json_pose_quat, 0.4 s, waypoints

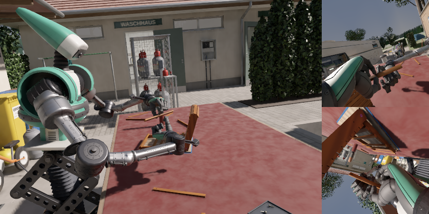R 475 -44 183, -1 78 63, -38 58 -72, 13, tips 17 28 107, 17 67 108, 6 43 74, -10 40 66, -21 39 60. L 468 -17 197, 4 -72 -69, -45 60 -66, 2, tips 18 -33 107, 19 -57 108, 7 -45 66, -10 -41 59, -21 -40 54. Base. Camera 357 -1045 481, 11 97 -22, 99 -14 -9
{"right": {"position": [0.475, -0.044, 0.183], "rotation": [0.885, -0.422, 0.078, 0.179], "gripper": 0.013, "thumb": [0.017, 0.028, 0.107], "index": [0.017, 0.067, 0.108], "middle": [0.006, 0.043, 0.074], "ring": [-0.010, 0.040, 0.066], "little": [-0.021, 0.039, 0.060]}, "left": {"position": [0.468, -0.017, 0.197], "rotation": [0.074, 0.220, -0.893, 0.386], "gripper": 0.002, "thumb": [0.018, -0.033, 0.107], "index": [0.019, -0.057, 0.108], "middle": [0.007, -0.045, 0.066], "ring": [-0.010, -0.041, 0.059], "little": [-0.021, -0.040, 0.054]}, "base": [0.000, 0.000, 0.000]}

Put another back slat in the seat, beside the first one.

{"right": {"position": [0.448, -0.070, 0.182], "rotation": [0.797, -0.583, -0.063, 0.146], "thumb": [0.017, 0.028, 0.106], "middle": [0.006, 0.044, 0.073]}, "left": {"position": [0.477, 0.009, 0.168], "rotation": [0.095, 0.323, -0.886, 0.319], "gripper": 0.000, "thumb": [0.018, -0.036, 0.105], "index": [0.019, -0.053, 0.107], "ring": [-0.011, -0.042, 0.059]}}
